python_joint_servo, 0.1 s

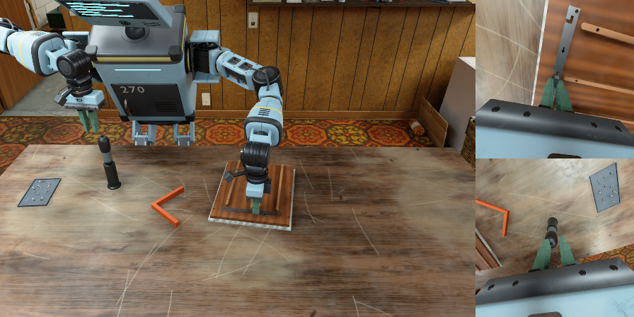R joints 153 25 -110 102 -62 80 78, 473 -90 1012, -1 0 -100, -15 -99 0, 18. L joints 121 47 -111 63 -81 73 -84, 613 434 798, 0 2 -100, -99 15 0, 7. Torso joints 368. Base. Camera 1488 387 1587, -83 -1 -56, -1 100 0
right.servo_j([2.662, 0.433, -1.919, 1.778, -1.077, 1.401, 1.360])
right.gripper.move(0.018)
left.servo_j([2.110, 0.815, -1.930, 1.096, -1.413, 1.270, -1.469])
left.gripper.move(0.007)
torso.move(0.368)
base.move(0.000, 0.000, 0.000)

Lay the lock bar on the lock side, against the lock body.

right.servo_j([2.662, 0.433, -1.919, 1.778, -1.077, 1.401, 1.361])
left.servo_j([2.102, 0.809, -1.928, 1.084, -1.412, 1.266, -1.474])
left.gripper.move(0.000)
